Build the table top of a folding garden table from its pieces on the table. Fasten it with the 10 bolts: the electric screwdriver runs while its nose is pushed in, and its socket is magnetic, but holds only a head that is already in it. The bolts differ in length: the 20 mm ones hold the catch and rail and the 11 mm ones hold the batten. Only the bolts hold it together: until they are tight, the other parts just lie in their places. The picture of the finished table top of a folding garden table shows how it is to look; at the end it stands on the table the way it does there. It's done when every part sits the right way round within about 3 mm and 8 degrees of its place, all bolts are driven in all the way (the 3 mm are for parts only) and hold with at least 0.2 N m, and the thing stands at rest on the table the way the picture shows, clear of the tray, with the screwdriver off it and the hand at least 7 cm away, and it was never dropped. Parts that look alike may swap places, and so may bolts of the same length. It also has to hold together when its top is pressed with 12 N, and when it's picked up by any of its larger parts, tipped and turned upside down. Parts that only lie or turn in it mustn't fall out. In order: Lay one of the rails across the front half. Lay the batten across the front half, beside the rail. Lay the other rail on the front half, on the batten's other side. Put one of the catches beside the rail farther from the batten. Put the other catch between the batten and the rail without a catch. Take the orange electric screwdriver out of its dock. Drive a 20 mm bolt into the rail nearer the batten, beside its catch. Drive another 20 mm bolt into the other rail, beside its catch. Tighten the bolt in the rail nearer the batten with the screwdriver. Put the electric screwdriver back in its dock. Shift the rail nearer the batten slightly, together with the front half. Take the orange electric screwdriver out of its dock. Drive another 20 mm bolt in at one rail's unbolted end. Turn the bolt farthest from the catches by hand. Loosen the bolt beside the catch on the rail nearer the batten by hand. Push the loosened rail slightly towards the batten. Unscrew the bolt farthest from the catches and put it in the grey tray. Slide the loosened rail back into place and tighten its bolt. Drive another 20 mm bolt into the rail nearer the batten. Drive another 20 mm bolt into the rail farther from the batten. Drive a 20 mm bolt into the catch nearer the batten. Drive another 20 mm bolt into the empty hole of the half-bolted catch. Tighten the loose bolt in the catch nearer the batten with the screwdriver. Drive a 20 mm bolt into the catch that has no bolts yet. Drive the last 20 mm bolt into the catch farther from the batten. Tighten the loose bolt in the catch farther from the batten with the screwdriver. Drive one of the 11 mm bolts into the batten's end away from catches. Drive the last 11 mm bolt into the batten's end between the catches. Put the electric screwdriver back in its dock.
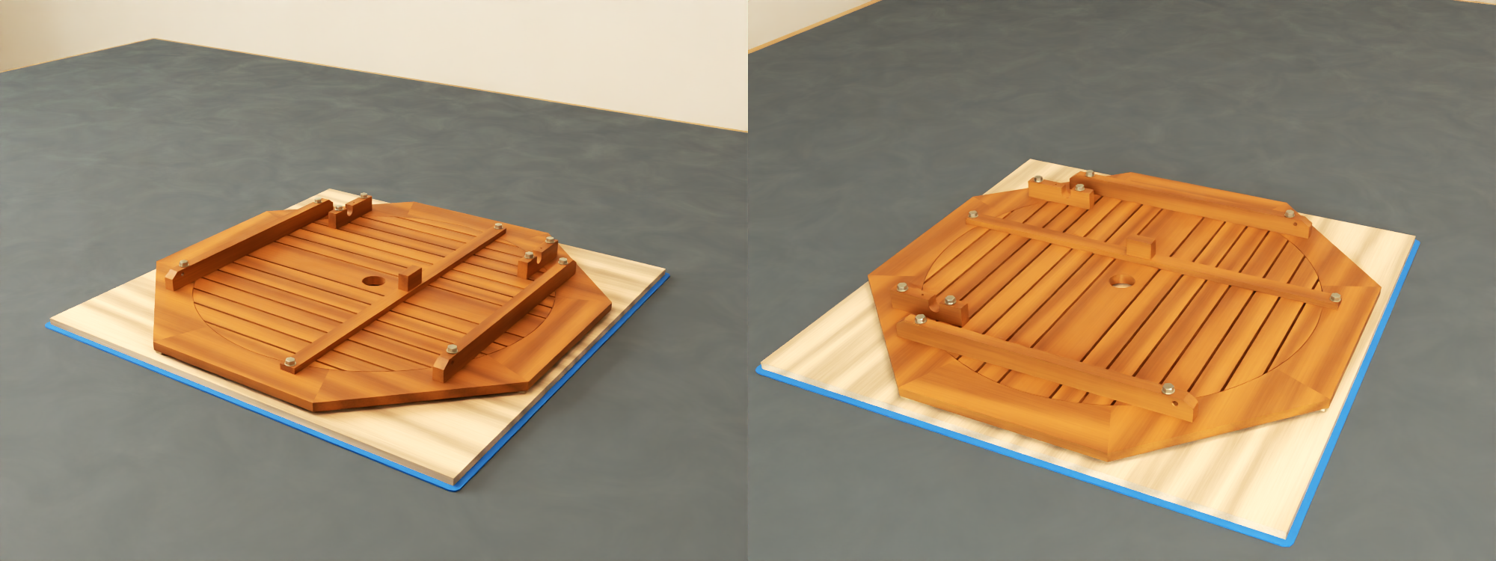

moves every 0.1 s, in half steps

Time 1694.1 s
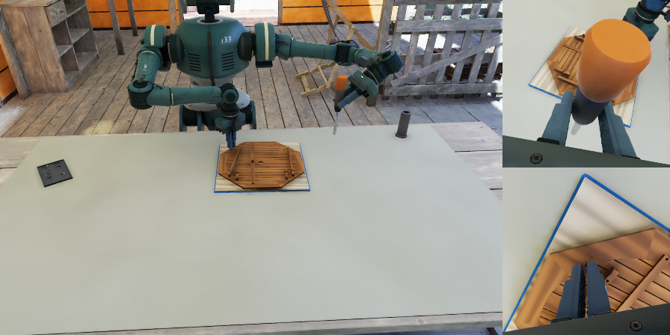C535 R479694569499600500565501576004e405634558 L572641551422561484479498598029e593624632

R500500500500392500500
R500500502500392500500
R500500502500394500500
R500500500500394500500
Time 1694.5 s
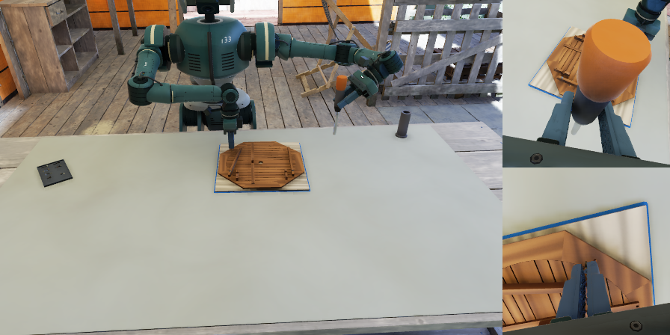C535 R479694569499600499490501599004e405630557 L572641551422561484479498598029e593624632

R500500500500392500500
R500502500500392500500
R500502500502394500500
R500502500502394500500
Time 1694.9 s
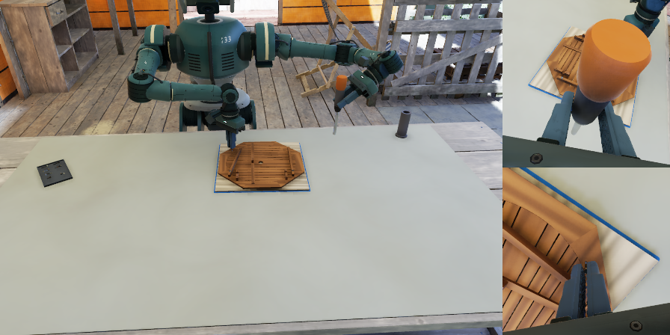C535 R478694569500600499421500562004e406627557 L572641551422561484479498598029e593624632

R500502500500394500500
R500502500500394500500
R500502500500392500500
R500502500500392500500
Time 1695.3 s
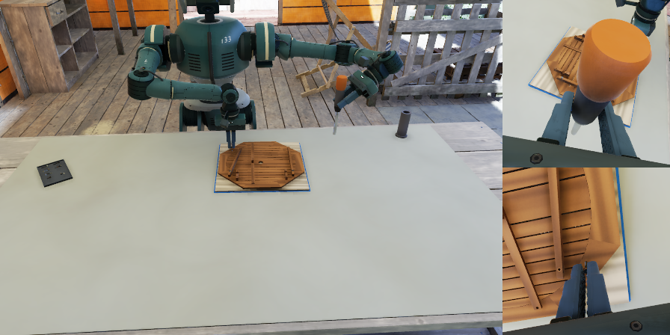C535 R478694568500600499401500486004e406625557 L572641551422561484479498598029e593624632

R500500500500394500500
R500500500500394500500
R500500500500394500500
R500500500500392500500
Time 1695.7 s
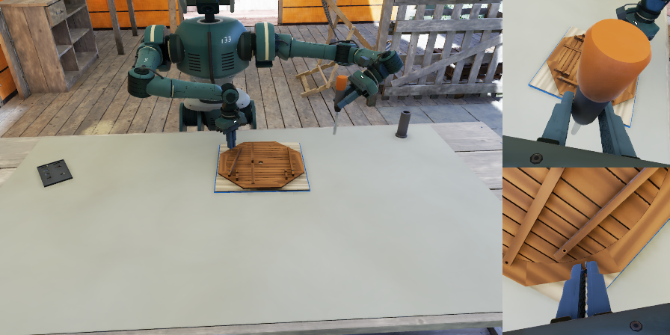C535 R479694568500600500441500419004e407623556 L572641551422561484479498598029e593624632

R500500502500416500500
R500500502500460500500
hold
hold
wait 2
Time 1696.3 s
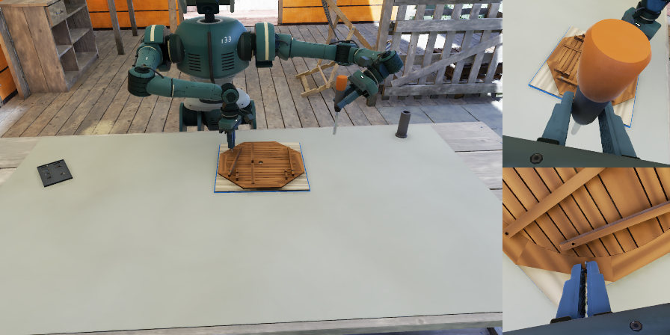C535 R479694568500600500466500406004e407622556 L572641551422561484479498598029e593624632

hold
hold
R500500500
R500498500
R500496500
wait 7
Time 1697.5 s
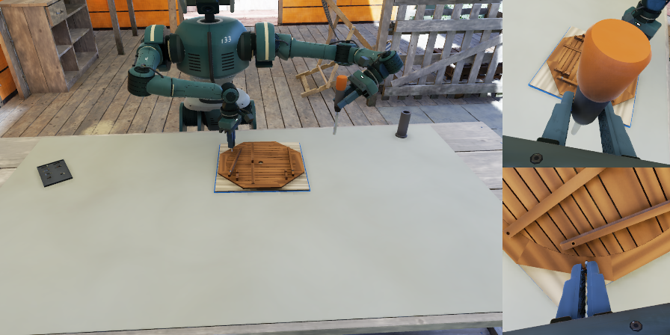C535 R479693568500600500466500406004e407622556 L572641551422561484479498598029e593624632

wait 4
R500496500
R500494500
R500492500
R500490500
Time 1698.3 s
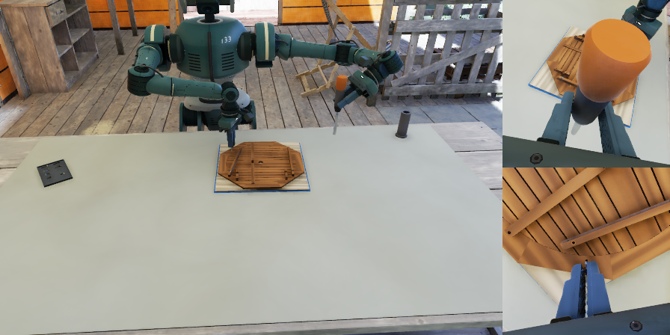C535 R479692568500600500466500406004e407621556 L572641551422561484479498598029e593624632

R500484500
R500482500
R500482500
R500486500
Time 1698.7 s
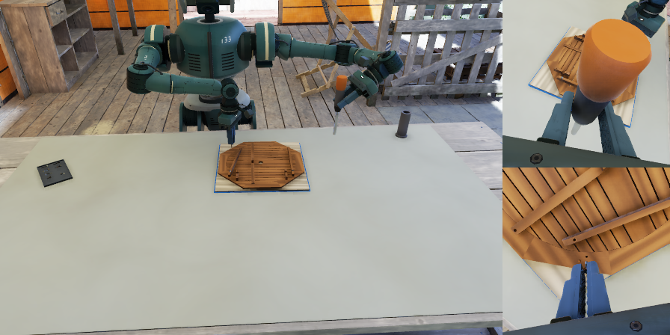C535 R479689568501600500466500406004e406619556 L572641551422561484479498598029e593624632

hold
hold
hold
hold
Re498510500
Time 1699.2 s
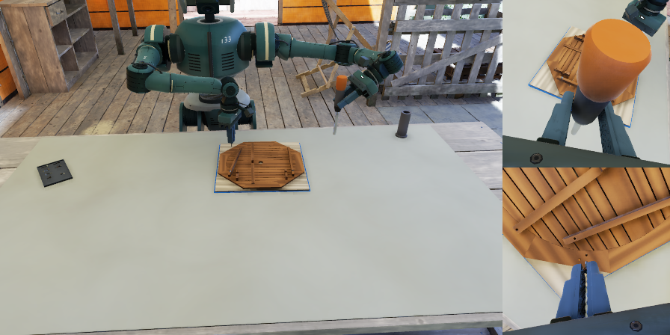C535 R479688568500600500466500406004e406619556 L572641551422561484479498598029e593624632

hold
hold
hold
hold
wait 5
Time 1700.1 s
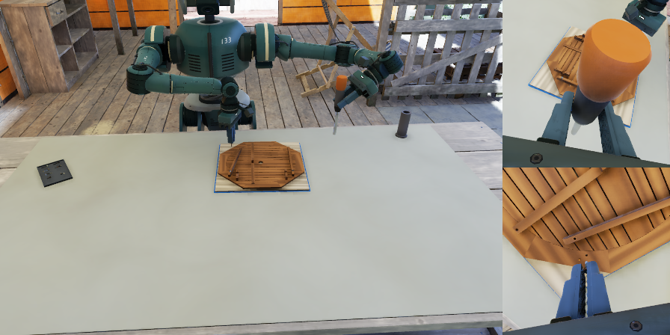C535 R479688568500600500466500406004e406620556 L572641551422561484479498598029e593625632

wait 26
R498498500
R498492500
R498484500500502500500
R490474500498512500500
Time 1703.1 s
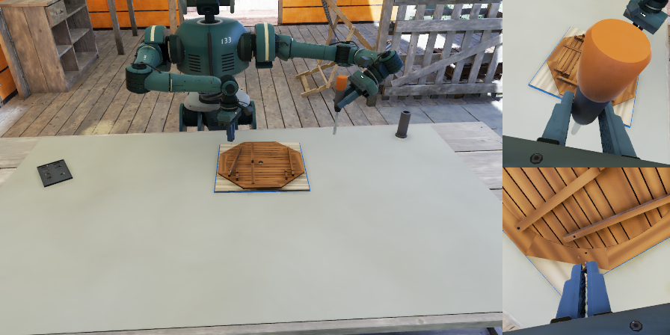C535 R479686568500600500464500407004e406619556 L572641551422561484479498598029e593625632

R480468497496524502500
R468468494494540504500
R456474492494552504500
R448482490492560502500
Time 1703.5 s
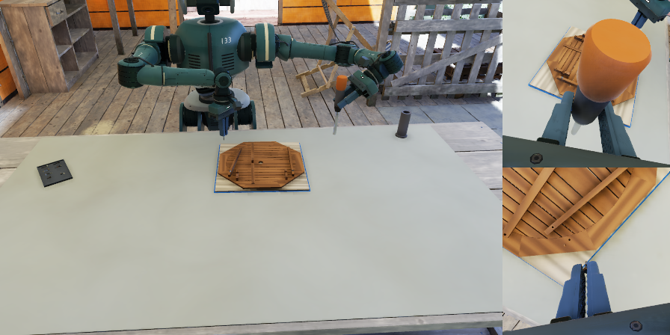C535 R471679566498600495436495423004e400614556 L572641551422561484479498598029e593625632

R444490489490562502500
R442494489490562504500
R443494487490562502500
R443494485488564501500
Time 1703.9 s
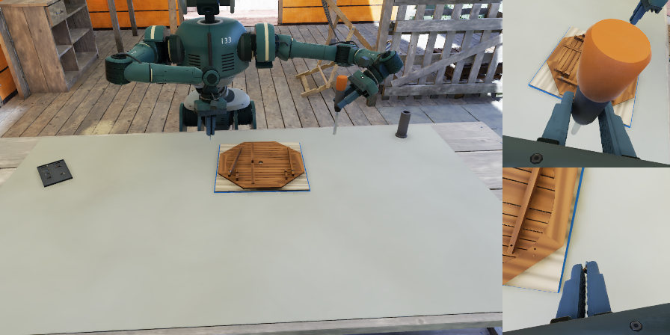C535 R458678564493599489408490461004e390611557 L572641551422561484479498598029e593625632

R443496487488564501500
R442498489488562499500
R442498489486562499500
R442500489486562499500
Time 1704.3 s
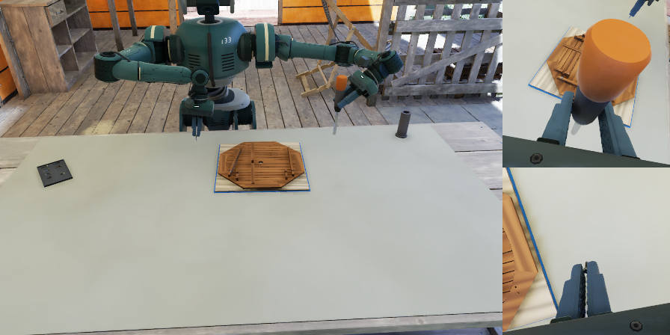C535 R445677562487598484401489509004e381610560 L572641551422561484479498598029e593625632

R442500491486562499500
R440500491484562499500
R438500491482562499500
R438500491482560497500
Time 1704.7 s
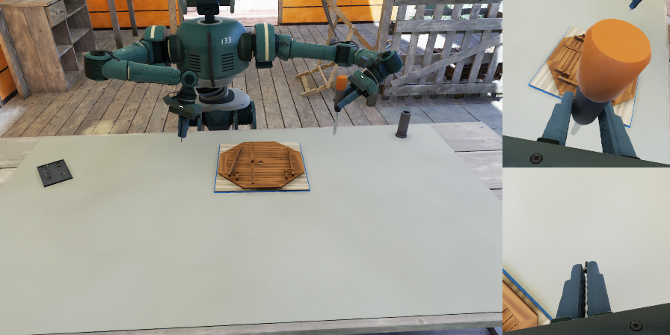C535 R432677560480596479416494554004e371610563 L572641551422561484479498598029e593625632

R440502489482560497500e457496520
R441502487482560497500
R441500487480560497500
R440500489480560497500
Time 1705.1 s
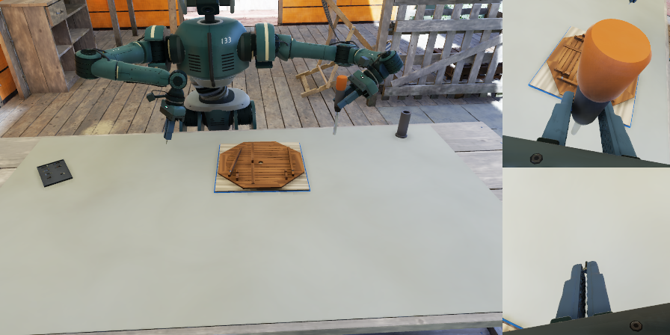C535 R419677557473593477448506585004e362610568 L572641551422561484479498598029e593625632

R440500491480560497500
R442500491478560497500
R442502491476558497500
R440502489476558497500
